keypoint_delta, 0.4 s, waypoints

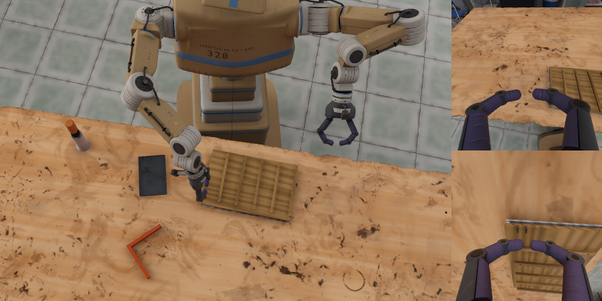R -29 1689 523, 23 97 -10, 20 5 98, 9, tips 0 -13 130, 0 13 130. L 384 1509 614, -3 67 -74, -100 0 4, 17, tips 0 17 130, 0 -16 130. Base. Camera 1742, 2 93 37, 100 -2 0

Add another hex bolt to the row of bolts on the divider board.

R529523489445507518443506509t500503499i500498499 L500500500496500500505500500t500500500i500501500 B500500500
